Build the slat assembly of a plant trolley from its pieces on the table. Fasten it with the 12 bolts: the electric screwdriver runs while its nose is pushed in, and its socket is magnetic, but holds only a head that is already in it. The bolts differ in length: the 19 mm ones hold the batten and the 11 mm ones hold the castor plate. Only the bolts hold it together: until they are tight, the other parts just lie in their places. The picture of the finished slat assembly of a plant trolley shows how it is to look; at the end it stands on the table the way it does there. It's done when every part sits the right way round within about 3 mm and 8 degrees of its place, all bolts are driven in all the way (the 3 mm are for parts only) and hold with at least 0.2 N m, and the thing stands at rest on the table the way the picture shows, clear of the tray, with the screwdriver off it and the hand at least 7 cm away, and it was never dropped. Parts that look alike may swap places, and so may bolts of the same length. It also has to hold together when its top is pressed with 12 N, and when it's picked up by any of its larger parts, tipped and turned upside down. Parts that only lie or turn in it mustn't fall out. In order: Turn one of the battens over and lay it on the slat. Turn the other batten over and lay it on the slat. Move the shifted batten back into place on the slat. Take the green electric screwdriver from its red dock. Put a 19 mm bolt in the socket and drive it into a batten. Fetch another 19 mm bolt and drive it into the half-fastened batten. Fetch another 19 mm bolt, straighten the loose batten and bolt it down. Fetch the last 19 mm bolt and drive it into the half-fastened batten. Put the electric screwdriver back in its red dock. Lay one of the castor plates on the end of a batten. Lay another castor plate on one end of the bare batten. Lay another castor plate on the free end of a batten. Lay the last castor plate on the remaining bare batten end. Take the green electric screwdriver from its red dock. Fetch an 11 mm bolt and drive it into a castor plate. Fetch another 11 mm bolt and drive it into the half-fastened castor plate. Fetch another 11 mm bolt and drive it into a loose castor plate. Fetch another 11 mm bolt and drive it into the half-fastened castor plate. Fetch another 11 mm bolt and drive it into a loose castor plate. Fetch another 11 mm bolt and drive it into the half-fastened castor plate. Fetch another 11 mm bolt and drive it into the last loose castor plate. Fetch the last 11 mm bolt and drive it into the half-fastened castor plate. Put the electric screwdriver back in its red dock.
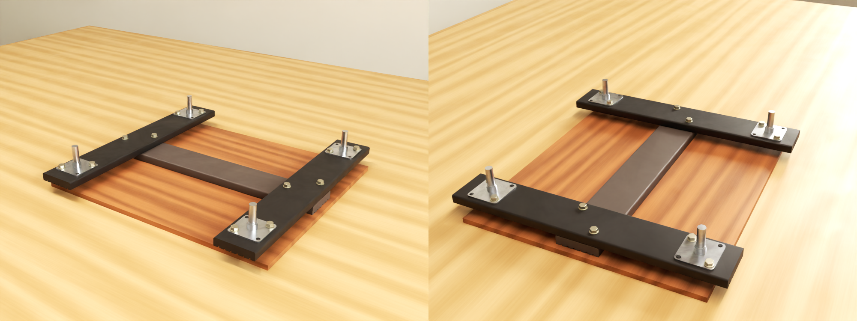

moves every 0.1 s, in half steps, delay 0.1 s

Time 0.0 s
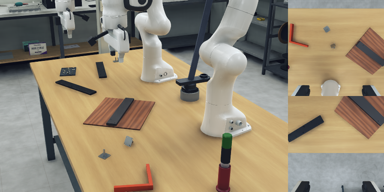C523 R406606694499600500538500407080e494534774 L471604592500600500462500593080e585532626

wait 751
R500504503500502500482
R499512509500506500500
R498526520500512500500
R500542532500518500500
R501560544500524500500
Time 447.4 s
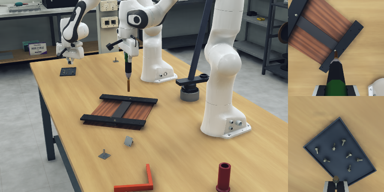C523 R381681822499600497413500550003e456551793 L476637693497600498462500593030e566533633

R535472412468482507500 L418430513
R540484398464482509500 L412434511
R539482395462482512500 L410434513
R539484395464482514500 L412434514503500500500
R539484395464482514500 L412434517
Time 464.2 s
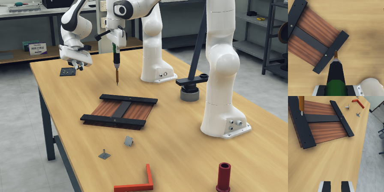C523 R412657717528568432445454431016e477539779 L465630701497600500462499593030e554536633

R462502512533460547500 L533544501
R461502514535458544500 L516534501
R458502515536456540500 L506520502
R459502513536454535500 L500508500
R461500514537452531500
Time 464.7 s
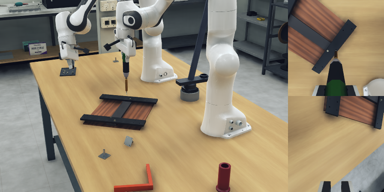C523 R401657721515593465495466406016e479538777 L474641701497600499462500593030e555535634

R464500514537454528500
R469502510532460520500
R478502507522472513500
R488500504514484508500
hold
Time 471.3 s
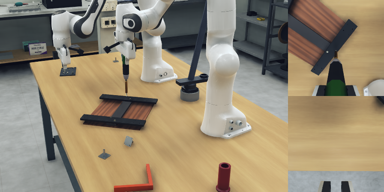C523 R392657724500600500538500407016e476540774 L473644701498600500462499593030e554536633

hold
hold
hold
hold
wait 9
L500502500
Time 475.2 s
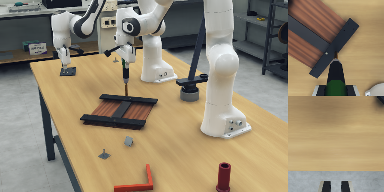C523 R392657724500600500538500407016e476540774 L473649701498600499462500593030e550537634

hold
hold
L500510500
hold
hold
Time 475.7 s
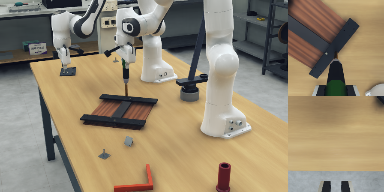C523 R392657724500600500538500407016e476540774 L473649702498600499462500593030e549537634

L501510498
hold
L501510498
hold
L501512498
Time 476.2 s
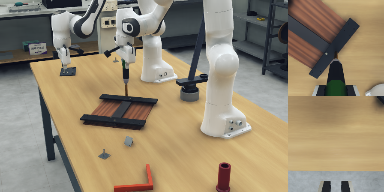C523 R392657724500600500538500407016e476540774 L473650702498600499462500593030e549537634

hold
hold
hold
hold
hold
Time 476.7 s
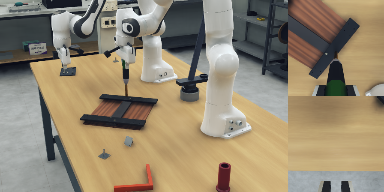C523 R392657724500600500538500407016e476540774 L473650702498600499462500593030e549537634

hold
L503510500
L503512500
hold
hold
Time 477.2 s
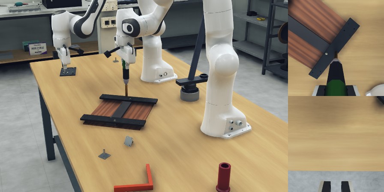C523 R392657724500600500538500407016e476540774 L473650702498600499462500593030e549537634

hold
hold
hold
hold
hold
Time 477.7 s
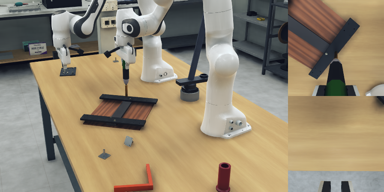C523 R392657724500600500538500407016e476540774 L473650702498600499462500593030e549537634

hold
hold
hold
hold
hold
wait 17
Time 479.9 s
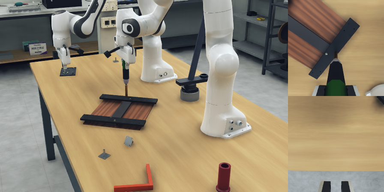C523 R392657724500600500538500407016e476540774 L473650702498600499462500593030e549537634

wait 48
L501510498
L501500498
L503486500
L503464500
L501442496
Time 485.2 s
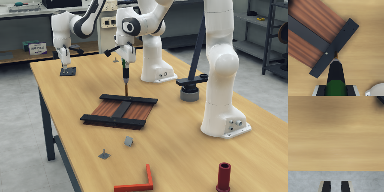C523 R392657724500600500538500407016e476540774 L474648701497600499462500593030e550537634

L503438471
L511454439500502500500
L515472413
L517484399498502499500
L519490393500502497500e568494484
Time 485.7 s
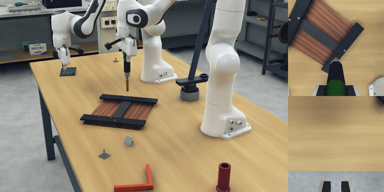C523 R392657725500600500538500407016e476540774 L476637687497600500464499593030e567533633

L521490393498502499500
L520490394498502499500
L519492396498502499500
L519494393498502499500
L517492392498502499500
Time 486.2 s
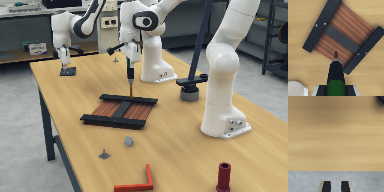C523 R392657724500600500538500407016e476540774 L481635659498600500466499594030e584532629

L519492393498502499500
L523490394498502499500
L526490396
L528490397
L531490397498502499500
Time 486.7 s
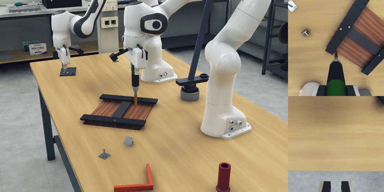C523 R392657724500600500538500407016e476540774 L487633630498600500468499595030e597534627

L533490396
L535490398
L540492398
L543490401
L546490400
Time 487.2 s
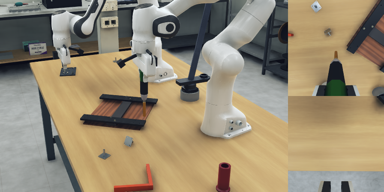C523 R392657724500600500538500407016e476540774 L497631603498600500470499595030e607538628

L547490401
L552492402
L555490404498498499500
L558490406
L560490408
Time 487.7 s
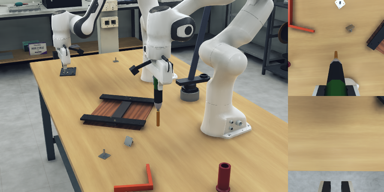C523 R392657724500600500538500407016e476540774 L511629577498600500469499595030e612540631

L562490412498496499500
L565490414
L567490415498496499500
L568490413
L570490415497496500500
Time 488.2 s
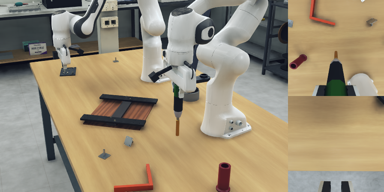C523 R392657724500600500538500407016e476540774 L528627554498600500467499594030e612541634

L570490415
L570490415498496499500
L570490415
L572492414498496499500
L572492414
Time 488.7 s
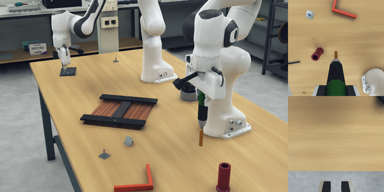C523 R392657724500600500538500407016e476540774 L547625531497600500465499594030e607538631

L567494418498496499500
L554502433498496499500
L540512450
L522518472
L508518489
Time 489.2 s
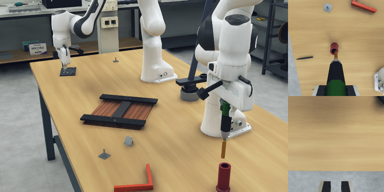C523 R392657724500600500538500407016e476540774 L561627514497600500463499593030e600535622

L502510497
L501502498
hold
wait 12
L500502500
L502508501
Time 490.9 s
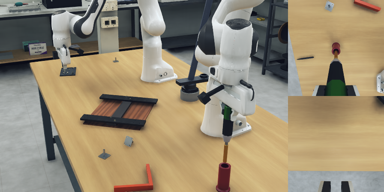C523 R392657724500600500538500407016e476540774 L562629513498600499463500593030e599535620

L503518502
L503530500
L502544501
L502556501
L500562500
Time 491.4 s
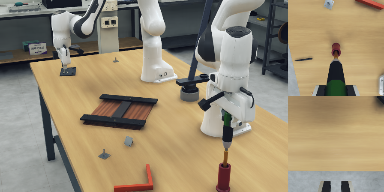C523 R392657724500600500538500407016e476540774 L562636513498600500463500593030e596534617

L500560500
L502550501
L502538501
L500528500
L500520500
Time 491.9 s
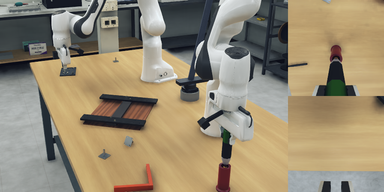C523 R392657724500600500538500407016e476540774 L562650513498600499463500593030e587533609

L500514500
L500508500
L500504500500498500500
hold
hold
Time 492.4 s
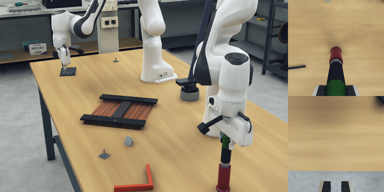C523 R392657724500600500538500407016e476540774 L562654514497600499462499593030e584533606

hold
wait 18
L501502498500500500520
hold
hold
L499500502
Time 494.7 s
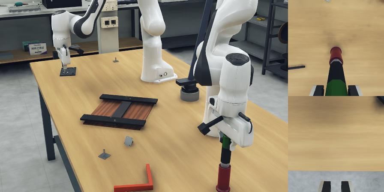C523 R392657724500600500538500407016e476540774 L562654513496600499462499592044e583533606

hold
L500492500
L500480500
L502458501
L502440501500502500504e556504539
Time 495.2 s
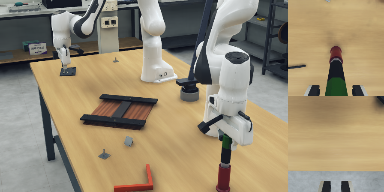C523 R392657724500600500538500407016e476540774 L562653514497600499462499593050e585533607

L489444512498512499500
L473464525500526497500
L453494543501544498500
R500500500 L438520557500558500500
L431532564498564499500
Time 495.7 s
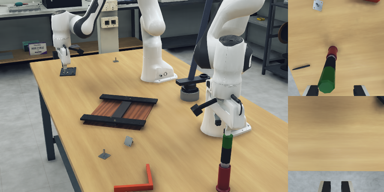C523 R392657724500600500538500407016e476540774 L557642519498600499480500598054e597534616

L428534564498564499500
L429534563500564500500
L431534564500564500500
L431532564500564500500
L431532564500564500500
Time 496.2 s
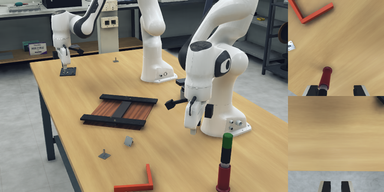C523 R391657725500600500538500407016e476540774 L538651536499600499541501591054e598535615

L431534564500564500500
L431534564500562500500
L430534566500562500500
L429532563500564500500
L429534563500564500500
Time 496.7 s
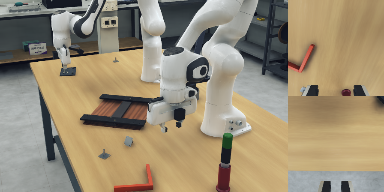C523 R392657725500600500538500407016e476540774 L519660554499600499586501552054e589534608

L429534563502564501500
L429534563502564501500
L428534562500562500500
L429534560500562500500
L429532560500564500500
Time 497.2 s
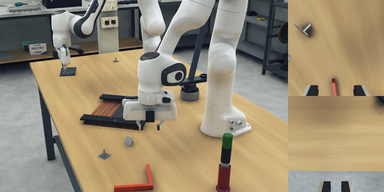C523 R391657725500600500538500407016e476540774 L500669571500600500600500493054e568533607

L429532560500564500500
L430534561500562500500
L446540550500548500500
L464544534500532500500
L483538517500518500500
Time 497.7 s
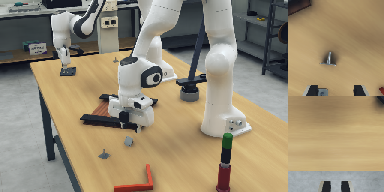C523 R392657724500600500538500407016e476540774 L482679587500600500580500440054e543538620

L494526505
L498512499
L498504499
hold
hold
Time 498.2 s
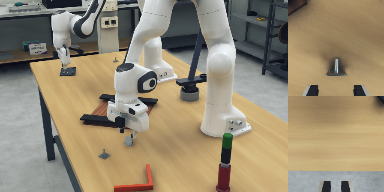C523 R391657725500600500538500407016e476540774 L479685589500600500575500434054e536542622

hold
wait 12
L502508501
L503518500
L503524500500502500500
L502524501
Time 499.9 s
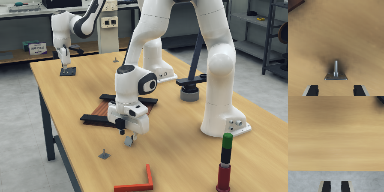C523 R391657725500600500538500407016e476540774 L479687589500600500575500434054e534543622

L502524501
L502524501e478516504
L502520501
L500516500
L500510500
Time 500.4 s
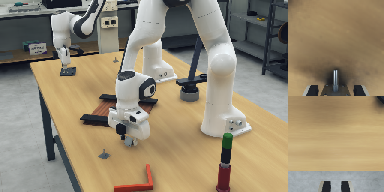C523 R392657724500600500538500407016e476540774 L480693589500600500575500434054e528547622

L500506500
hold
hold
L500500500500500500460
L500500500500500500460
L500500500500500500460
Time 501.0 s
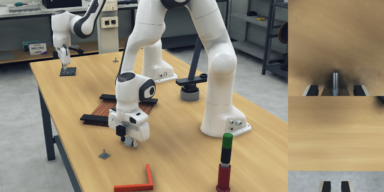C523 R391657725500600500538500407016e476540774 L480695589500600500575500434054e527548621

L500500500500500500460
L500500500500500500490
L500500500500500500490
L500500500500500500490
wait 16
R501500498500500500510 L500498500
R506498492494500498500 L500490500
R512496479485500494500 L500480500
R525490461469500488500 L500460500
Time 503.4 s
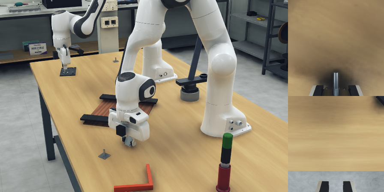C523 R392657724500600498538498407026e476540774 L480694589500600500575500434037e527548621

R537486443457500482500 L499440502
R545482429447500478500 L495424507502498501500
R550482422441500476500 L492424514503494502500
R552480419440500475500 L476436534509486504500
R555478419438500474500 L457454558516476509500
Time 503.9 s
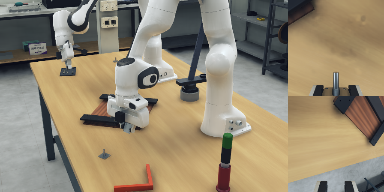C523 R402653708516590459534456417026e477539775 L479678591499600501576502435037e544538621

R553478417436500472500 L443468575522472510500
R550478418438502474500e462516512 L439474580525470510500
R549480420441502476500 L438476581526468508500
R547482423446500479500 L437476583526468508500
R538492432460500484500 L439476584528468505500
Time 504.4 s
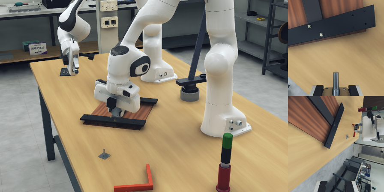C523 R416648686533549419519413455026e470542777 L465668610488598519590519460037e548537622

R527500443478500490500 L440476582529468503500
R520504458489500495500 L440476582532468500500e481510523
R512506472 L440476582534468497500
R506506487 L438474581536468494500
L439476580536468491500
